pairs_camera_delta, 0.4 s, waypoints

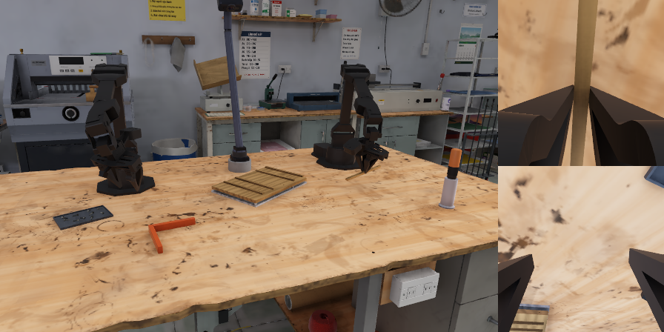R -348 55 1042, 18 75 63, -91 -12 40, 63. L 425 17 1328, 0 88 48, 56 40 -73, 8. Camera 1230, 1 -96 -29

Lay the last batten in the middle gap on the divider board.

R: position x=-87 y=-1 z=+6 rotation rx=+2.1 ry=+16.9 rz=+3.6 grip=+3 | L: position x=-91 y=+3 z=-10 rotation rx=-1.1 ry=+22.0 rz=+8.6 grip=-8
